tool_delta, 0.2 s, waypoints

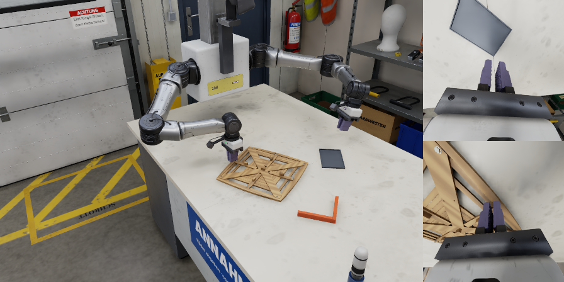R 40 853 1296, 0 100 0, -51 0 86, 5. L 535 765 1361, -25 97 -6, -23 0 97, 12. Base. Camera 896, -3 51 86, 100 6 0

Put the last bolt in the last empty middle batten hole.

R501499506500500500495 L501500500500500500500 B500500500
